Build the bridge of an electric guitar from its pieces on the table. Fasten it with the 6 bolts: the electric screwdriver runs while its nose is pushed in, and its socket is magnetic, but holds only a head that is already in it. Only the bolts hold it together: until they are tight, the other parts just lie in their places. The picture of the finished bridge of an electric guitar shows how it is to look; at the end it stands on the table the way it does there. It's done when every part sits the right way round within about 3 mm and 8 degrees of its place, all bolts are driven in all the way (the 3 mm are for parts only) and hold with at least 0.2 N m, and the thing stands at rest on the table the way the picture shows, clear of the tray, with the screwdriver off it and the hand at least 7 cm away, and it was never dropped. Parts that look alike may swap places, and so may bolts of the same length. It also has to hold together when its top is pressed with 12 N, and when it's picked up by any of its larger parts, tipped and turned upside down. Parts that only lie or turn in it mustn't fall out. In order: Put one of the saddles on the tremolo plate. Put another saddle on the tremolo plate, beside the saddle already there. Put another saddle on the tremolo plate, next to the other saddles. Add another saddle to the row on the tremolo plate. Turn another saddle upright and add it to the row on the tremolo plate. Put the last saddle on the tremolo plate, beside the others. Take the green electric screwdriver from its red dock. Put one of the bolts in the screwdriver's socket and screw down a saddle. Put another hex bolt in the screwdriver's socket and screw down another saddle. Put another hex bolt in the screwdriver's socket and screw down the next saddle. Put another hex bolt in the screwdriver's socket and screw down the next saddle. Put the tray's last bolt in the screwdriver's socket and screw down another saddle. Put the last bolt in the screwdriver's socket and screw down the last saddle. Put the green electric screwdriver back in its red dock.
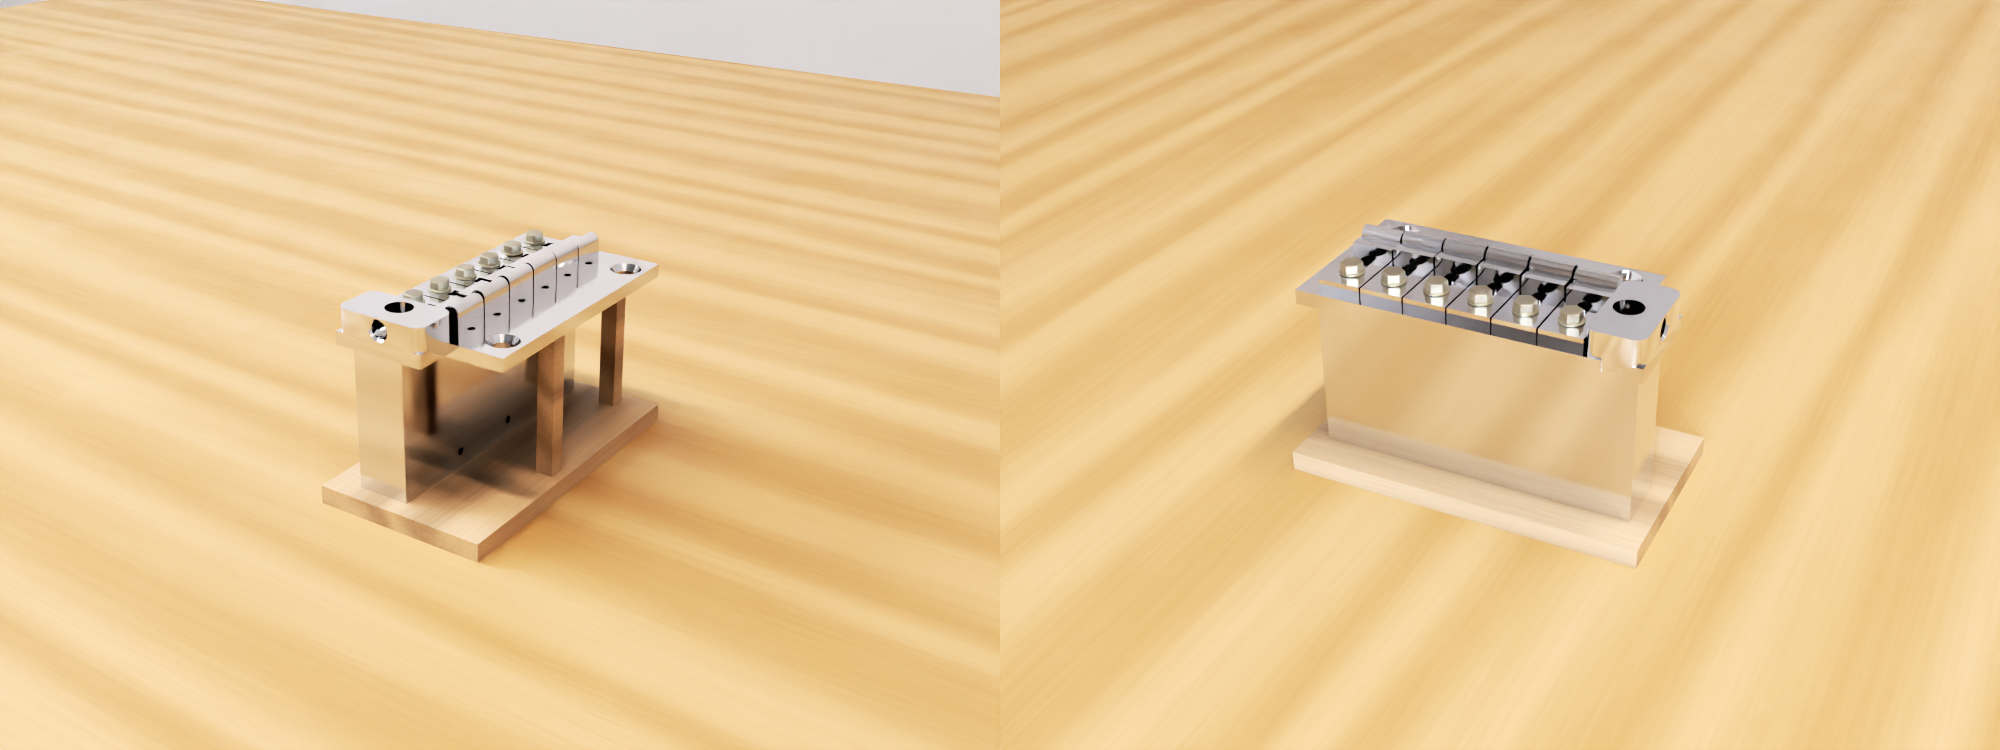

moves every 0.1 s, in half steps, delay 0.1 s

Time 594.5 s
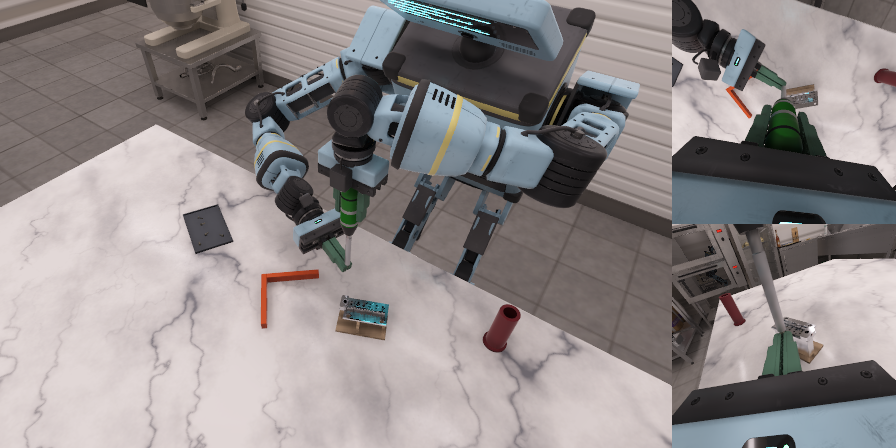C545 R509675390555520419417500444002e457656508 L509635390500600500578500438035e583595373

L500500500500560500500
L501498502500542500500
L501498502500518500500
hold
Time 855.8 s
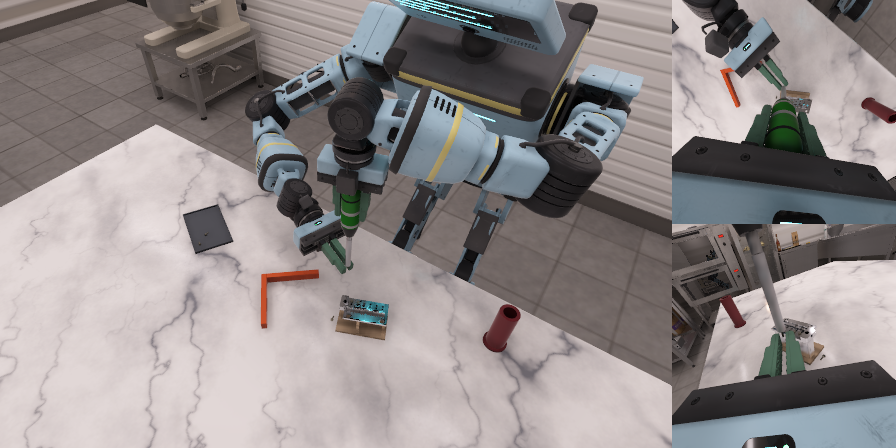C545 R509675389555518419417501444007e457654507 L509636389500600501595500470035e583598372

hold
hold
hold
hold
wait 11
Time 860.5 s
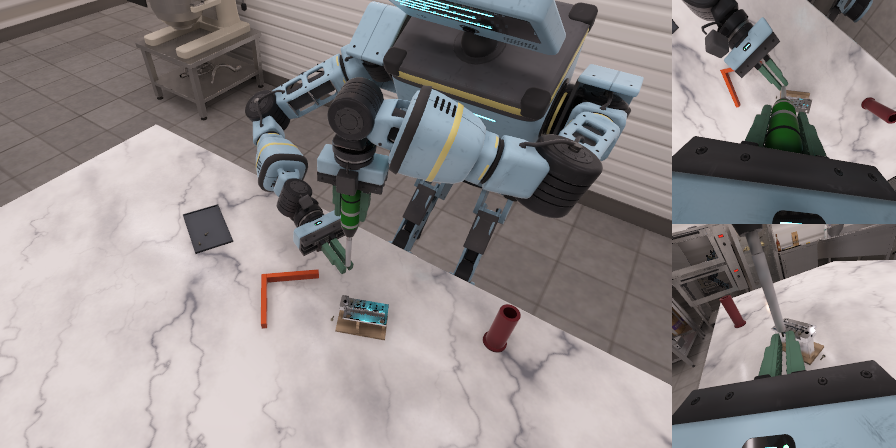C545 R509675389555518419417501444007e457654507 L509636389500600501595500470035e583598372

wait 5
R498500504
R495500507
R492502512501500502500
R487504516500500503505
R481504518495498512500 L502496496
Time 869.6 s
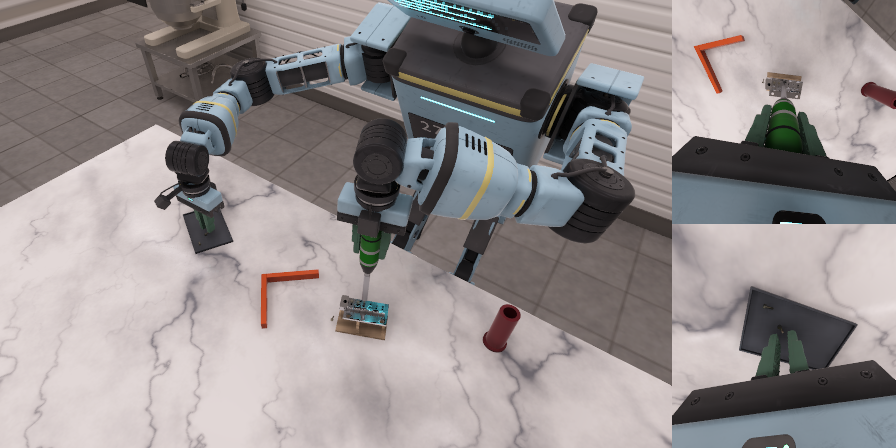C545 R422695438500600500416500554012e449632510 L518643373500600501595501470035e593604365

R503506497
hold
hold
R500500500
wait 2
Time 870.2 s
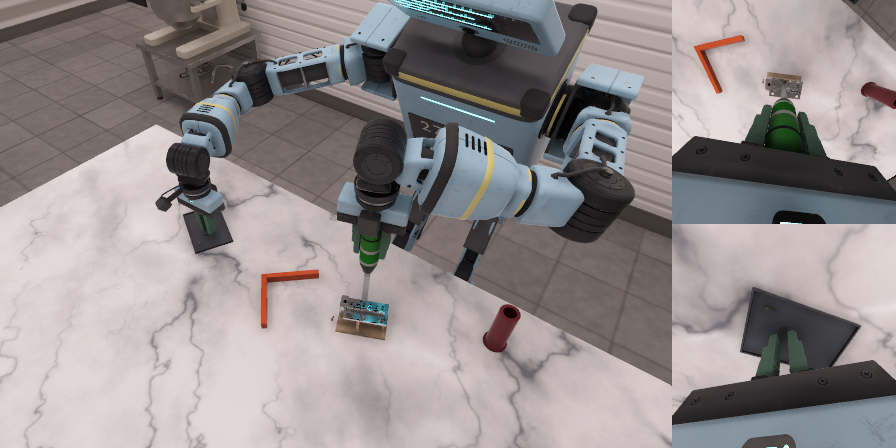C545 R422696438500600500416500554012e449633509 L518643373500600501595501470035e593604365

hold
hold
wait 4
R500502500
R500506500
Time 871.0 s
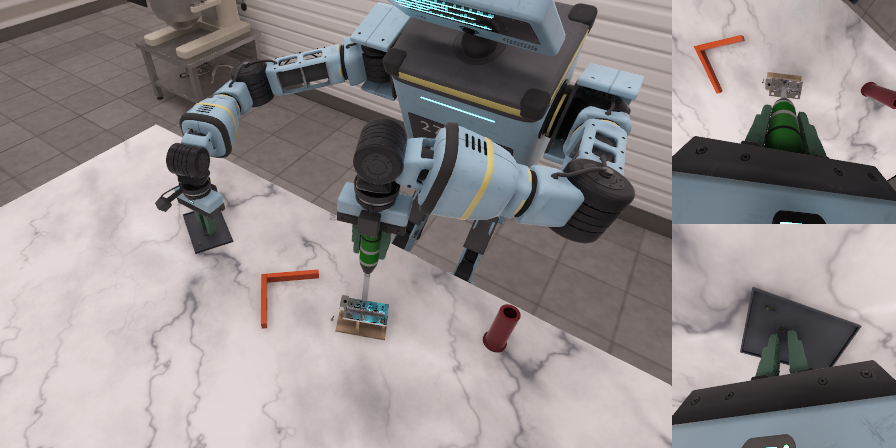C545 R422696438500600500416500554012e449633509 L518643373500600501595501470035e593604365

R500508500
R500508500
R500506500
R500504500
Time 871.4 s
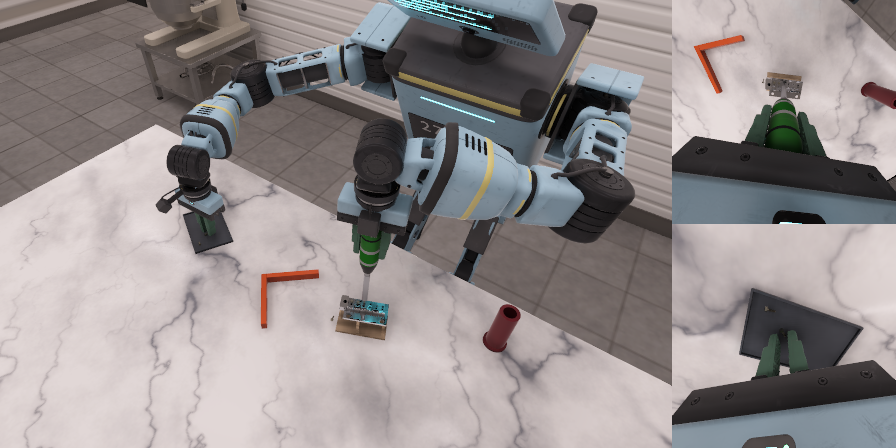C545 R422698437500600500416500554012e449633509 L518643373500600501595501470035e593604365

R500504500
hold
hold
R501502502
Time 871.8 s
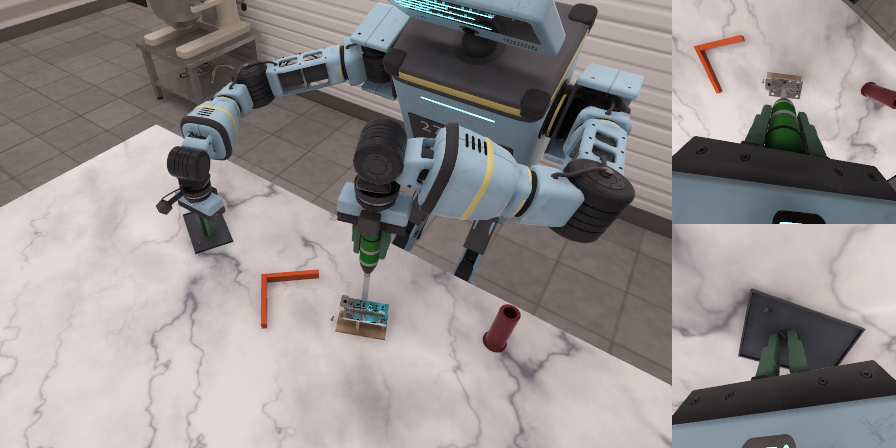C545 R422698437500600500416500554012e449634509 L518643373500600501595501470035e593604365

hold
R500500500
hold
R500500500
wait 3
R500500500500500500488
hold
hold
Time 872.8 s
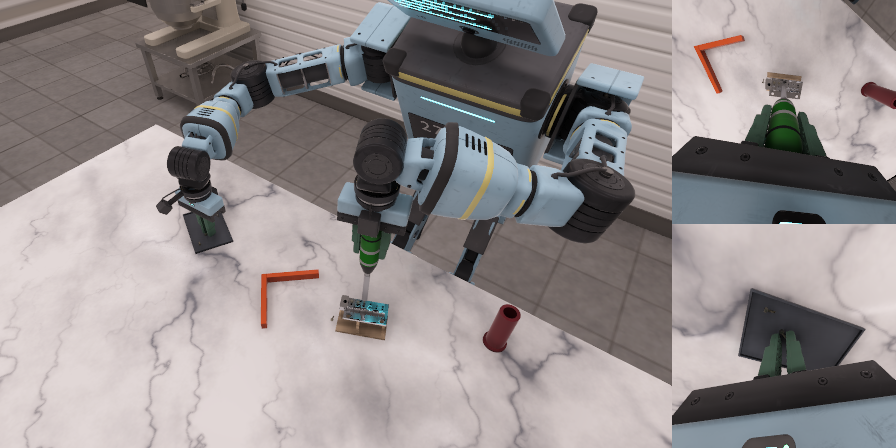C545 R422698437500600500416500554002e449634509 L518643373500600501595501470035e593604365

hold
hold
R501498502
R500496503
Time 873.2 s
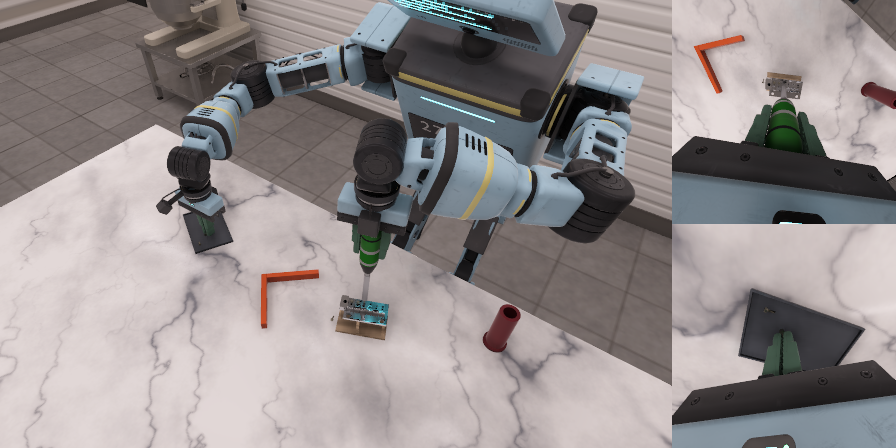C545 R422698437500600500416500554002e449634509 L518643373500600501595501470035e593604365

R498492501
R498488501
R501488502
R502490499
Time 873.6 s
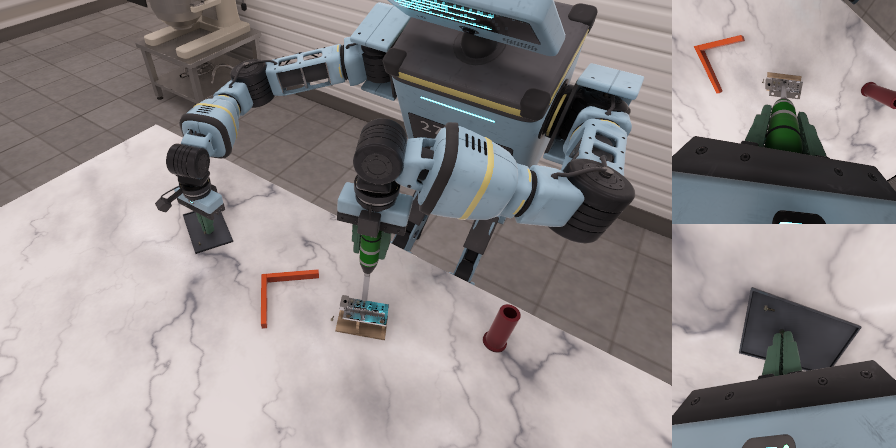C545 R422697438500600500416500554002e449633509 L518643373500600501595501470035e593604365

hold
hold
hold
hold
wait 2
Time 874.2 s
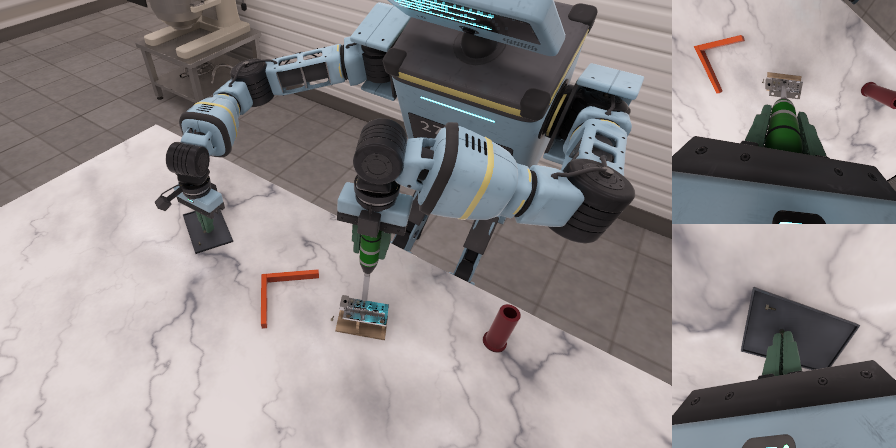C545 R422696438500600500416500554002e449633509 L518643373500600501595501470035e593604365

hold
hold
hold
hold
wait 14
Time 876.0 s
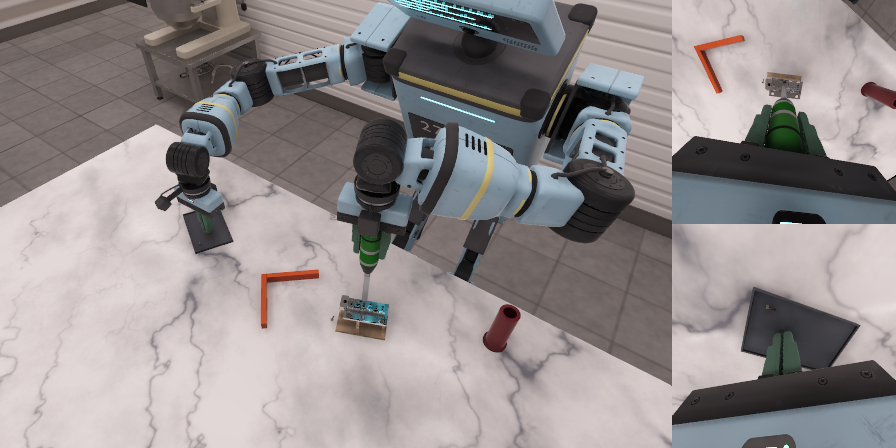C545 R422696438500600500416500554002e449633509 L518643373500600501595501470035e593604365

hold
hold
hold
hold
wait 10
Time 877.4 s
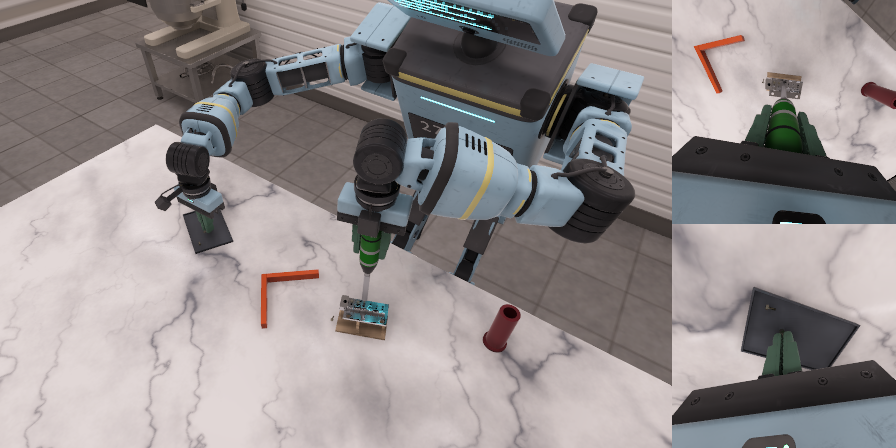C545 R422696438500600500416500554002e449633509 L518643373500600501595501470035e593604365

hold
hold
hold
hold
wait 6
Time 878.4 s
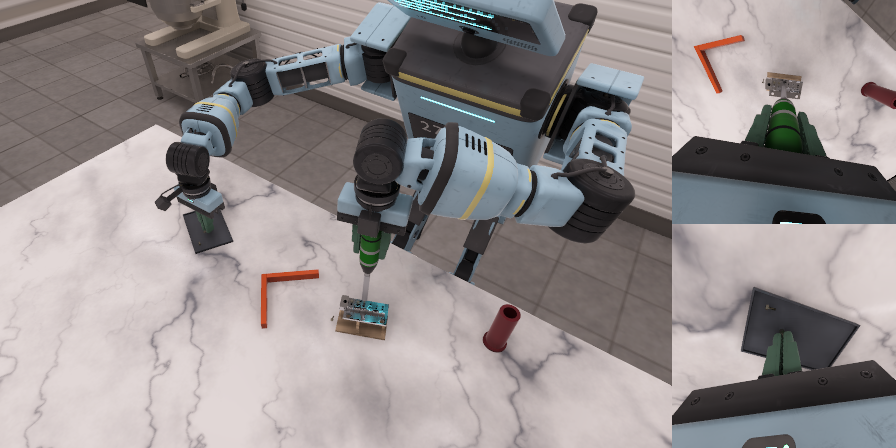C545 R422696438500600500416500554002e449633509 L518643373500600501595501470035e593604365

hold
hold
hold
hold
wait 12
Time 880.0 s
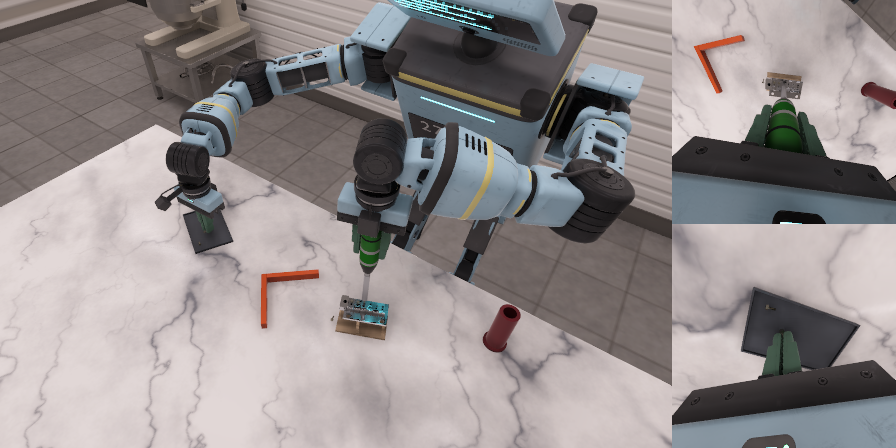C545 R422696438500600500416500554002e449633509 L518643373500600501595501470035e593604365

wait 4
L501502502
L501504504
L501506504
L501504504
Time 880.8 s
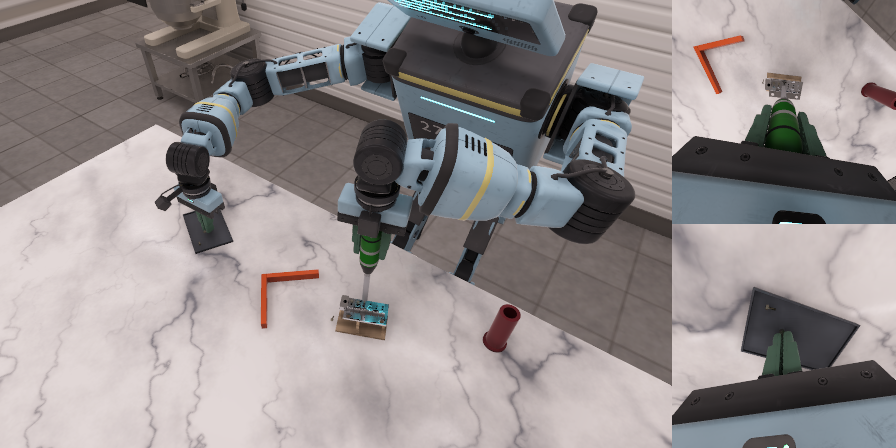C545 R422696438500600500416500554002e449633509 L518644374500600501595501470035e593604365

L501504502
L501502502
L500502500
L498502501
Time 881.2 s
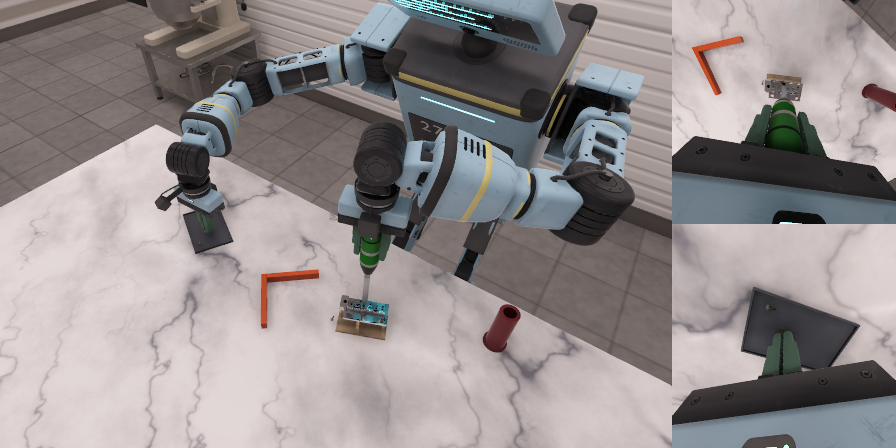C545 R422696438500600500416500554002e449633509 L518645374500600501595500470035e593605364

L498504501
hold
L500502500
L502502499
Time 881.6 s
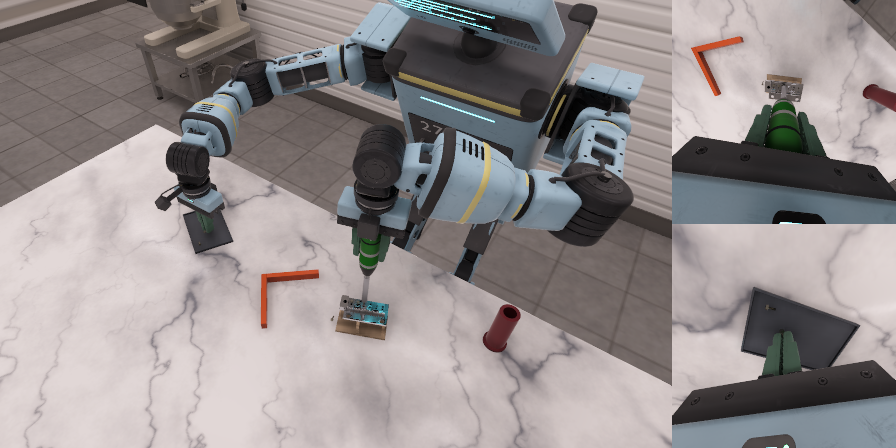C545 R422696438500600500416500554002e449633509 L518646374500600501595500470035e593605364

L503504500
L503504500
hold
L500502500
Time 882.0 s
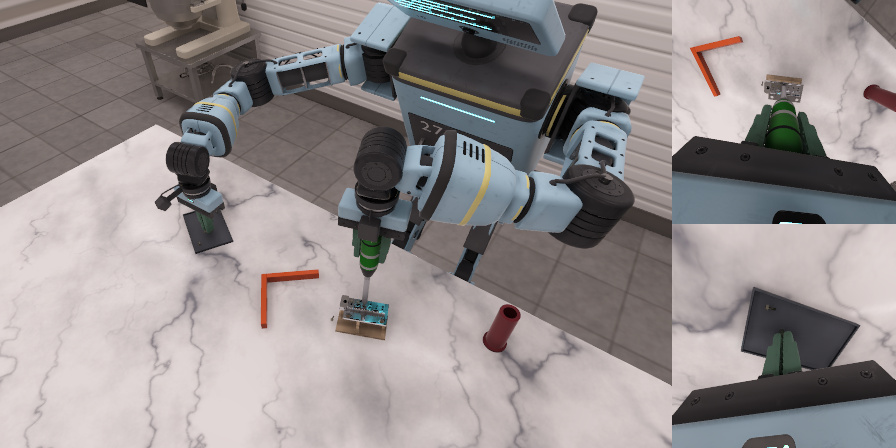C545 R422696438500600500416500554002e449633509 L518647374500600501595501470035e594606364

hold
L500502500
L500502500
L500504500
L500498500
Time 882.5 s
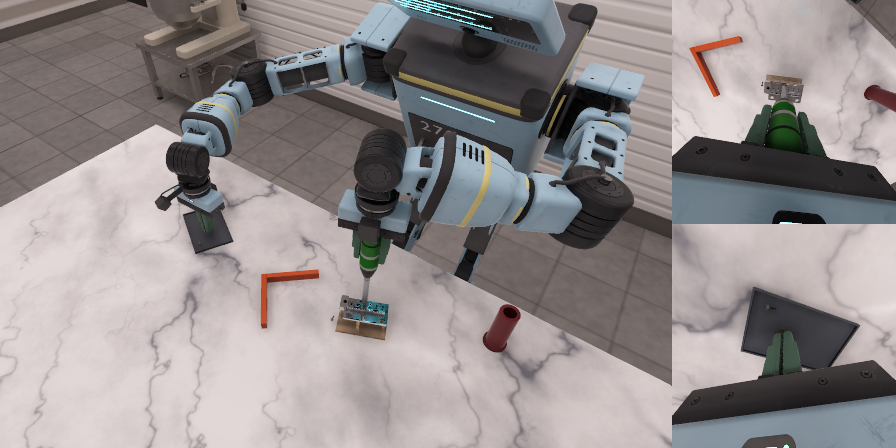C545 R422696438500600500416500554002e449633509 L518648374500600501595501470035e594606364

hold
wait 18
L500502500
L501508502
L501514502
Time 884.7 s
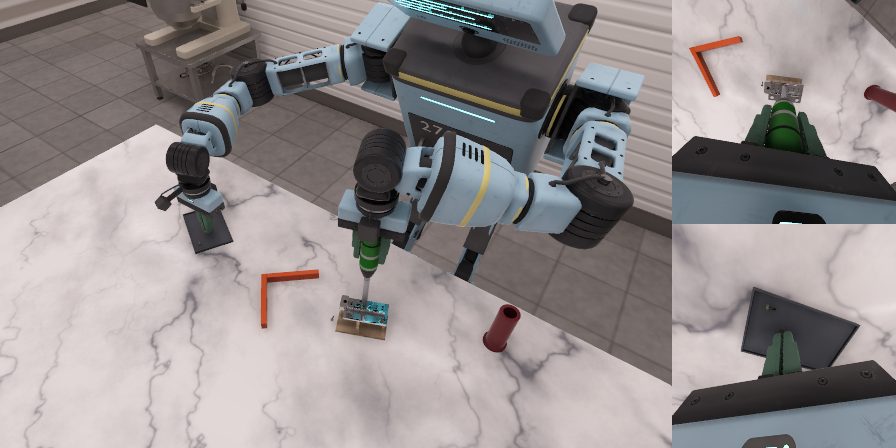C545 R422696438500600500416500554002e449633509 L518648374500600501595501470035e594606364

L500514500
L500512500
L500512500
L500514500
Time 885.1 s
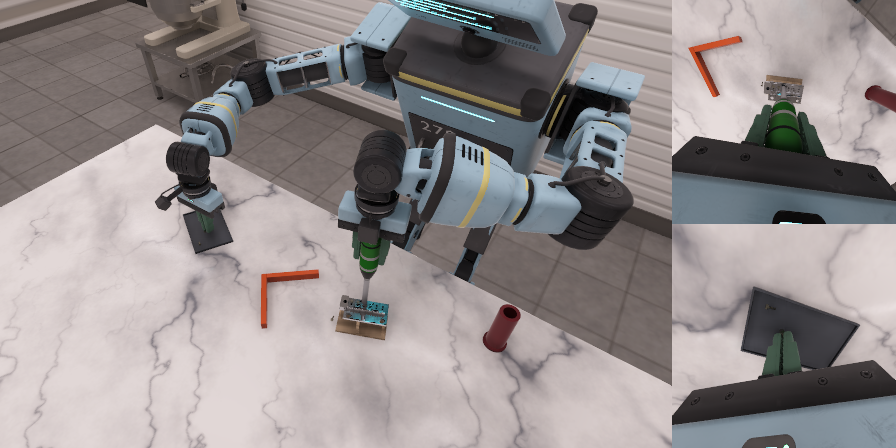C545 R422696438500600500416500554002e449633509 L518649375499600501595501470035e594607364

hold
hold
hold
hold
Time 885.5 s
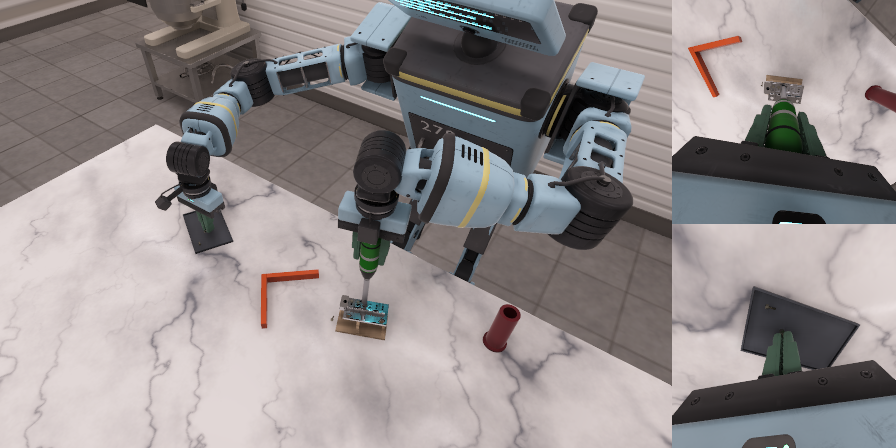C545 R422696438500600500416500554002e449633509 L518649375499600501595501470035e594607364

L502510499
hold
hold
L500512500
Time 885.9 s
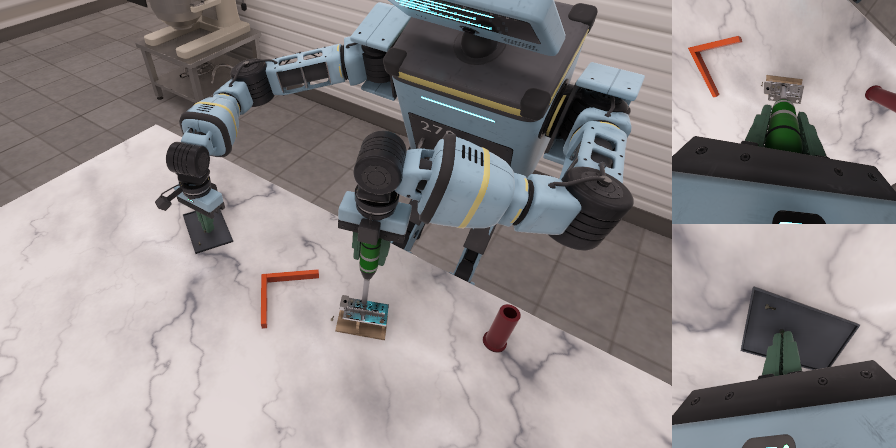C545 R422696438500600500416500554002e449633509 L518649375499600501595501470035e594607364

hold
hold
hold
hold
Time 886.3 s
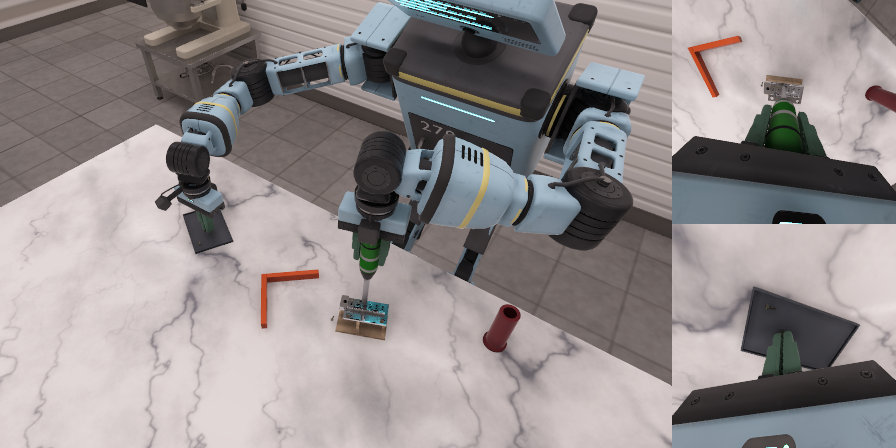C545 R422696438500600500416500554002e449633509 L518649375499600501595501470035e594607364

hold
hold
hold
L500512500
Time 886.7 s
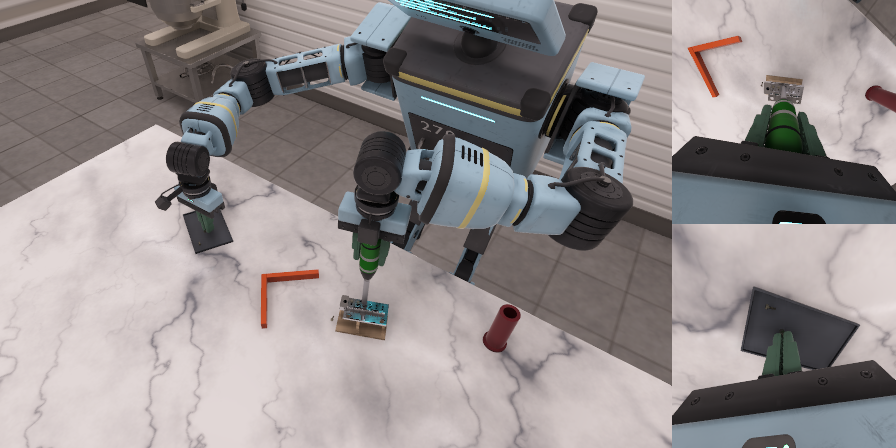C545 R422696438500600500416500554002e449633509 L518649375499600501595501470035e594607364

hold
hold
hold
hold
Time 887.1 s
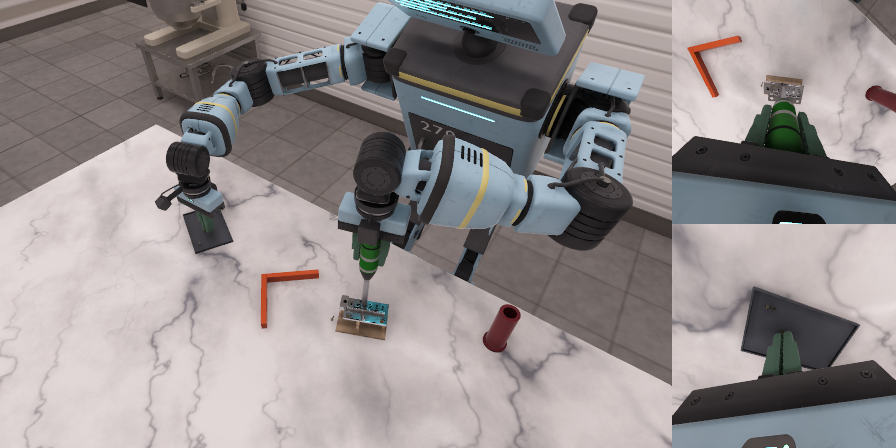C545 R422696438500600500416500554002e449633509 L518649375500600501595501470035e594607364

hold
hold
L502512499
hold
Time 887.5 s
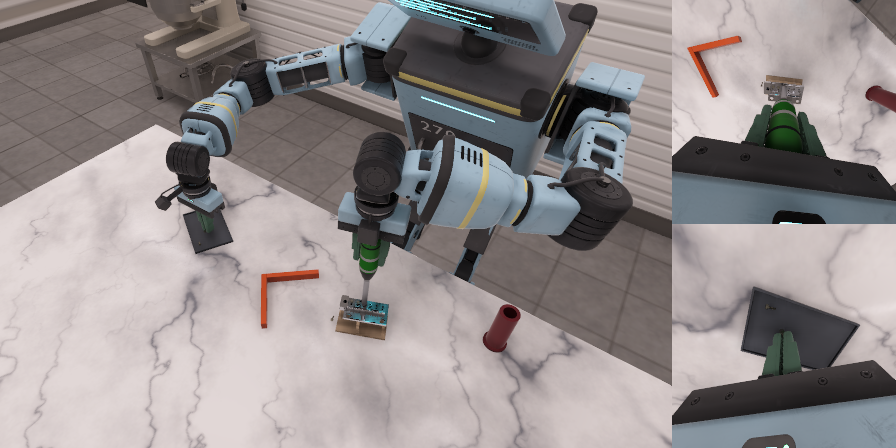C545 R422696438500600500416500554002e449633509 L518649375500600501595501470035e594607364

hold
hold
hold
hold
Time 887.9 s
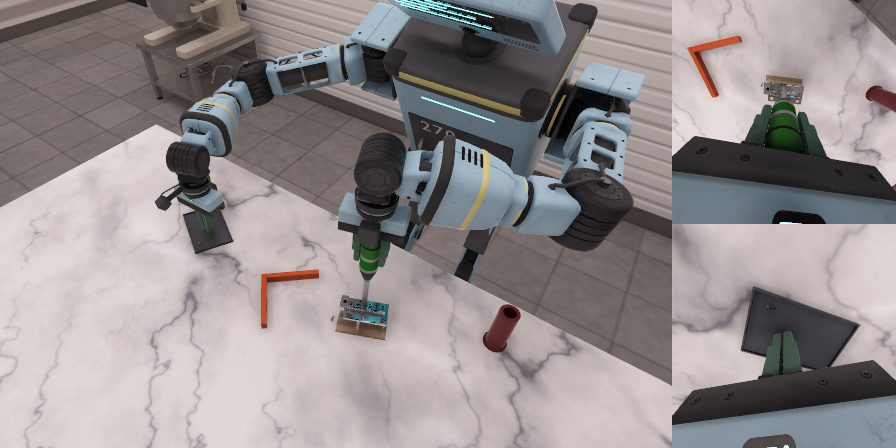C545 R422696438500600500416500554002e449633509 L518650374499600501595501470035e594607364

hold
hold
hold
hold
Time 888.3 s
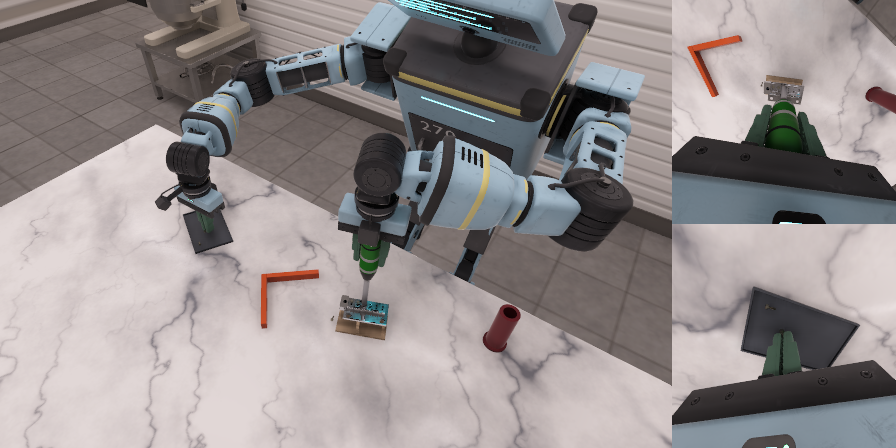C545 R422696438500600500416500554002e449633509 L518650374499600501596501471035e594607364

Le494536499
hold
L500512500
hold
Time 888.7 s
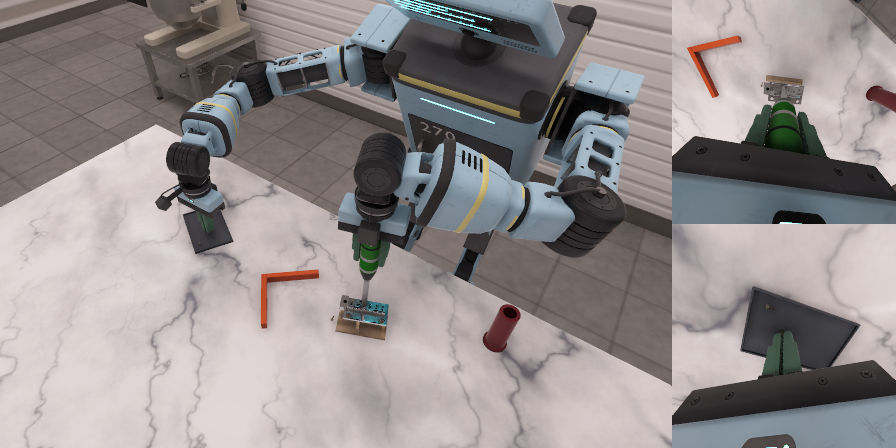C545 R422696438500600500416500554002e449633509 L518650375499600501595501470035e593611364

hold
hold
hold
hold
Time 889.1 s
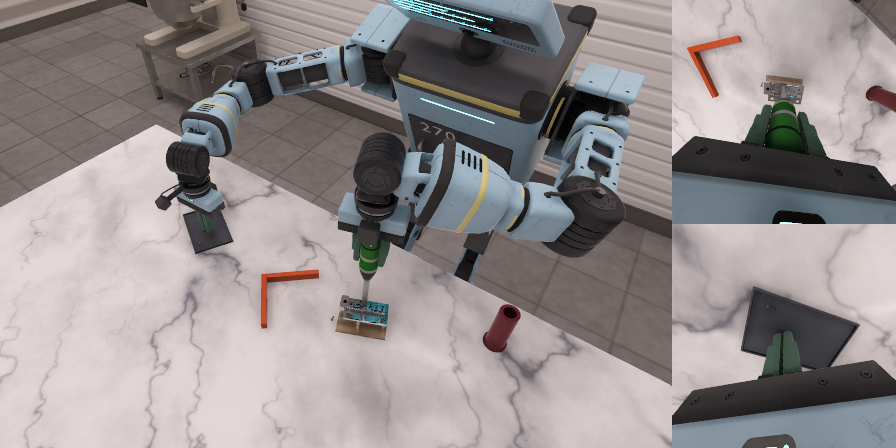C545 R422696438500600500416500554002e449633509 L518650375499600501595501470035e593611364

hold
hold
hold
hold
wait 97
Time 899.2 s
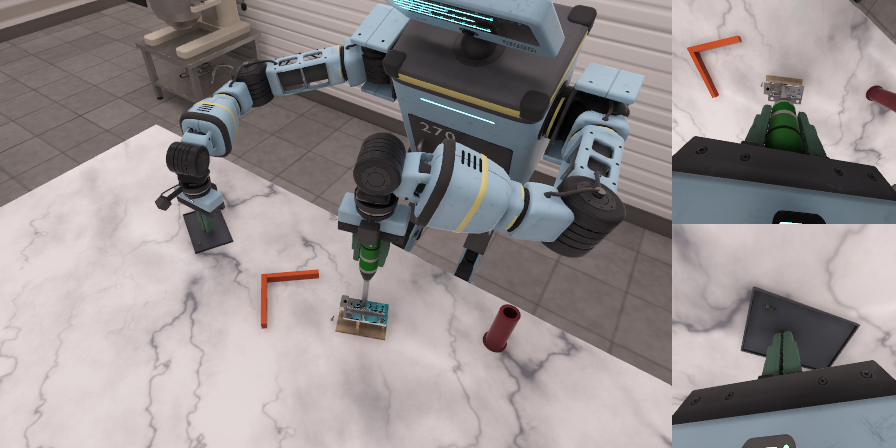C545 R422696438500600500416500554002e449633509 L518650375499600501595501470035e593611364

hold
hold
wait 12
R500498500 L502508499
R499492498500502500500 L502506499
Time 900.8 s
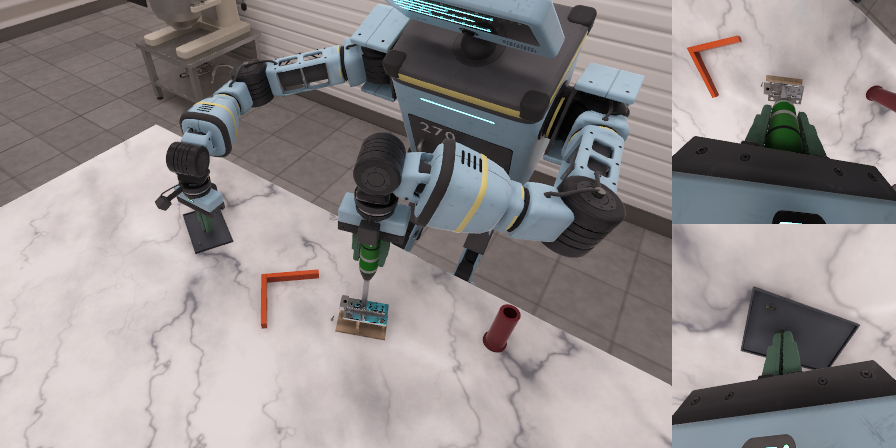C545 R422696438500600500416500554002e449633509 L518650375499600501595501470035e593611364

R505486496499510498500 L502500499
R515484493496520495500 L500496500e503488500
R525484487492534494500 L500486500e501474502
R532486482490550490500e500496510 L498476501
